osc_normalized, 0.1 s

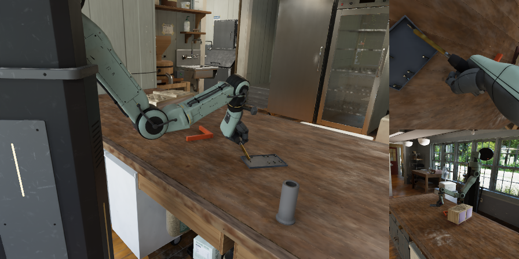R 395 -558 39, 43 -64 -64, 5 72 -69, 0, tips 44 76 123, 27 49 78, 7 48 78, -13 45 71. Base. Camera -622 -312 425, 95 -3 -32, -3 -100 2

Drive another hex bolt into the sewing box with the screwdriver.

[0.004, -0.009, 0.011, -0.032, -0.009, -0.019, 1.00, 0.000, 0.000, 0.000, 0.000, 0.000, 0.000, 0.000, 0.000, 0.000, 0.000, 0.000, 0.000, 0.000, 0.000, 0.000]
